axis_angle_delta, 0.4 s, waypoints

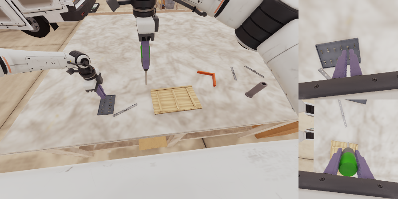R 520 -31 293, 0 0 -100, 100 3 0, 38. L 548 244 50, 0 0 -100, 100 -3 0, 9. Base. Camera 142 -7 560, 56 -6 -82, -11 -99 0

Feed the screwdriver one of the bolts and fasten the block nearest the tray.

right position: 0.0 0.0 0.1; gripper: 2.8
left position: 0.0 -0.2 -0.1; rotation: 0.03 -0.59 -0.80 0.2; gripper: 0.9
base: 0.0 0.0 0.0
